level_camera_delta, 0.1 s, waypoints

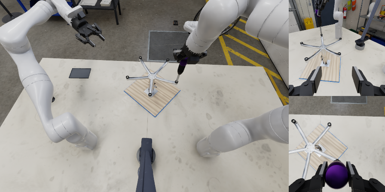R 180 438 450, -1 91 41, 100 2 -2, 36. L -251 470 621, 73 37 -57, -61 0 -79, 58. Camera 1570, 0 86 51, 100 0 0

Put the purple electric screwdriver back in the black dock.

R500500500499500499491 L511506491500500500500
